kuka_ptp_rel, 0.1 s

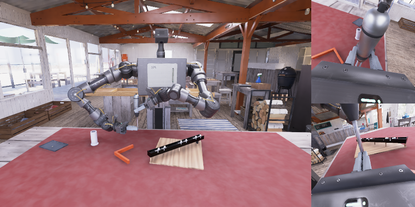R joints 34 66 -115 115 36 33 -146, 283 -198 92, 34 94 0, 94 -34 0, 3. L joints 53 4 -73 123 -52 -32 -101, 286 -192 223, -8 -88 -47, -100 9 0, 35. Torso joints 741. Base. Camera 1359 -188 527, -96 11 -24, 11 99 0

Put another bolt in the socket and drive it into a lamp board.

R: PTP_REL {A1 -0.05, A2 0.11, A3 -0.01, A4 -0.08, A5 0.04, A6 0.19, A7 0.04}
R: GRIP(17.6)
L: PTP_REL {A1 0.23, A2 -0.12, A3 0.05, A4 0.07, A5 -0.15, A6 0.00, A7 0.37}
L: GRIP(0.5)
